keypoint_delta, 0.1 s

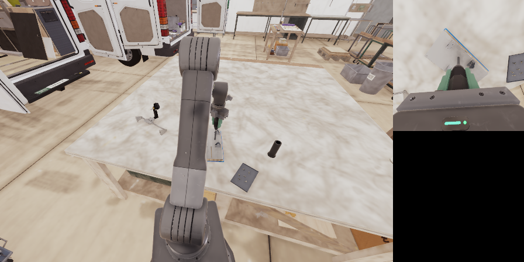R 120 578 680, 0 100 0, 71 0 -70, 32. Base. Camera 736, 0 68 73, 100 0 0

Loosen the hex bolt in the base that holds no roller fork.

R500501501523500474477500520 B500500500
